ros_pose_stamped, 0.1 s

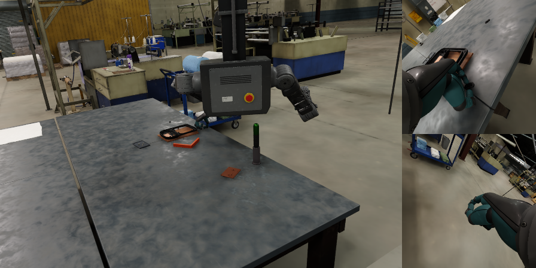R 648 -492 65, 8 -1 -100, 98 -20 8, 0, tips 33 78 94, 28 110 122, 6 40 64, -10 38 59. L 574 224 -1, 0 0 -100, 1 -100 0, 9, tips 17 -30 106, 18 -64 108, 7 -44 74, -10 -40 66. Base. Camera -1515 79 772, 93 7 -36, 5 -100 -8
right_pose: {position: {x: 0.6476, y: -0.4922, z: 0.0646}, orientation: {x: 0.773, y: 0.633, z: 0.027, w: 0.032}}
right_gripper: {position: 0.0000}
right_thumb: {thumb_x: 0.0325, thumb_y: 0.0781, thumb_z: 0.0942}
right_index: {index_x: 0.0284, index_y: 0.1097, index_z: 0.1216}
right_middle: {middle_x: 0.0059, middle_y: 0.0404, middle_z: 0.0644}
right_ring: {ring_x: -0.0103, ring_y: 0.0377, ring_z: 0.0590}
left_pose: {position: {x: 0.5735, y: 0.2237, z: -0.0011}, orientation: {x: 1.000, y: 0.007, z: 0.000, w: 0.001}}
left_gripper: {position: 0.0088}
left_thumb: {thumb_x: 0.0173, thumb_y: -0.0302, thumb_z: 0.1061}
left_index: {index_x: 0.0175, index_y: -0.0645, index_z: 0.1079}
left_middle: {middle_x: 0.0066, middle_y: -0.0436, middle_z: 0.0739}
left_ring: {ring_x: -0.0102, ring_y: -0.0400, ring_z: 0.0661}
base: {forward: 0.0000, left: 0.0000, turn_left: 0.000}

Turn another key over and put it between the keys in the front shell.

right_pose: {position: {x: 0.6473, y: -0.4926, z: 0.0646}, orientation: {x: 0.773, y: 0.633, z: 0.027, w: 0.032}}
right_thumb: {thumb_x: 0.0325, thumb_y: 0.0782, thumb_z: 0.0943}
right_index: {index_x: 0.0284, index_y: 0.1096, index_z: 0.1216}
right_middle: {middle_x: 0.0059, middle_y: 0.0404, middle_z: 0.0643}
right_ring: {ring_x: -0.0104, ring_y: 0.0384, ring_z: 0.0593}
left_pose: {position: {x: 0.5729, y: 0.2196, z: -0.0021}, orientation: {x: 1.000, y: 0.007, z: -0.001, w: 0.001}}
left_gripper: {position: 0.0084}
left_thumb: {thumb_x: 0.0173, thumb_y: -0.0301, thumb_z: 0.1061}
left_index: {index_x: 0.0175, index_y: -0.0630, index_z: 0.1077}
left_middle: {middle_x: 0.0065, middle_y: -0.0437, middle_z: 0.0735}
left_ring: {ring_x: -0.0102, ring_y: -0.0399, ring_z: 0.0656}
